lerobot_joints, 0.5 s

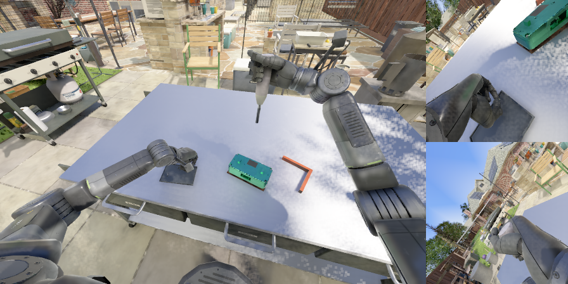R joints 67 16 -34 76 110 -48 43, 569 48 445, -38 92 9, 92 38 3, 0, tips 37 65 102, 19 34 74, 6 33 74, -9 28 70, -21 27 69. L joints 34 49 -44 108 40 -61 26, 486 227 17, 0 1 -100, -94 33 0, 0, tips 17 -41 106, 19 -54 108, 6 -43 68, -10 -41 61, -21 -40 55. Torso joints 267. Base. Head 14 41. Camera 106 21 599, 68 18 -71, 24 -97 -1
{"right_j1.pos": 66.8, "right_j2.pos": 16.0, "right_j3.pos": -34.3, "right_j4.pos": 76.4, "right_j5.pos": 109.7, "right_j6.pos": -48.0, "right_j7.pos": 43.1, "right_grip.pos": 0, "right_thumb_x.pos": 36.9, "right_thumb_y.pos": 65.2, "right_thumb_z.pos": 101.9, "right_index_x.pos": 19.4, "right_index_y.pos": 33.7, "right_index_z.pos": 73.8, "right_middle_x.pos": 5.6, "right_middle_y.pos": 32.7, "right_middle_z.pos": 73.6, "right_ring_x.pos": -8.6, "right_ring_y.pos": 27.9, "right_ring_z.pos": 70.4, "right_little_x.pos": -21.0, "right_little_y.pos": 27.2, "right_little_z.pos": 69.3, "left_j1.pos": 33.7, "left_j2.pos": 49.5, "left_j3.pos": -43.8, "left_j4.pos": 108.0, "left_j5.pos": 40.0, "left_j6.pos": -60.7, "left_j7.pos": 25.9, "left_grip.pos": 0, "left_thumb_x.pos": 17.5, "left_thumb_y.pos": -40.6, "left_thumb_z.pos": 106.2, "left_index_x.pos": 18.9, "left_index_y.pos": -53.5, "left_index_z.pos": 107.8, "left_middle_x.pos": 6.4, "left_middle_y.pos": -43.3, "left_middle_z.pos": 68.2, "left_ring_x.pos": -10.3, "left_ring_y.pos": -41.3, "left_ring_z.pos": 60.7, "left_little_x.pos": -21.3, "left_little_y.pos": -39.9, "left_little_z.pos": 55.2, "t1.pos": 266.8, "forward.pos": 0.0, "left.pos": 0.0, "turn_left.pos": 0.0, "pan.pos": 13.9, "tilt.pos": 41.5}

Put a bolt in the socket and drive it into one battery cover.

{"right_j1.pos": 67.2, "right_j2.pos": 16.1, "right_j3.pos": -34.6, "right_j4.pos": 76.4, "right_j5.pos": 109.5, "right_j6.pos": -48.1, "right_j7.pos": 43.4, "right_grip.pos": 0, "right_thumb_x.pos": 33.8, "right_thumb_y.pos": 74.3, "right_thumb_z.pos": 96.6, "right_index_x.pos": 20.2, "right_index_y.pos": 44.6, "right_index_z.pos": 53.9, "right_middle_x.pos": 4.6, "right_middle_y.pos": 41.7, "right_middle_z.pos": 53.6, "right_ring_x.pos": -9.8, "right_ring_y.pos": 41.9, "right_ring_z.pos": 48.4, "right_little_x.pos": -21.7, "right_little_y.pos": 38.4, "right_little_z.pos": 46.5, "left_j1.pos": 34.4, "left_j2.pos": 49.9, "left_j3.pos": -43.4, "left_j4.pos": 108.9, "left_j5.pos": 40.9, "left_j6.pos": -61.9, "left_j7.pos": 25.9, "left_grip.pos": 0, "left_thumb_x.pos": 18.0, "left_thumb_y.pos": -40.2, "left_thumb_z.pos": 106.2, "left_index_x.pos": 19.1, "left_index_y.pos": -51.8, "left_index_z.pos": 106.7, "left_middle_x.pos": 6.4, "left_middle_y.pos": -43.3, "left_middle_z.pos": 70.6, "left_ring_x.pos": -10.3, "left_ring_y.pos": -41.1, "left_ring_z.pos": 63.1, "left_little_x.pos": -21.1, "left_little_y.pos": -39.6, "left_little_z.pos": 56.5, "t1.pos": 266.9, "forward.pos": 0.0, "left.pos": -0.2, "turn_left.pos": 0.0, "pan.pos": 13.7, "tilt.pos": 41.5}
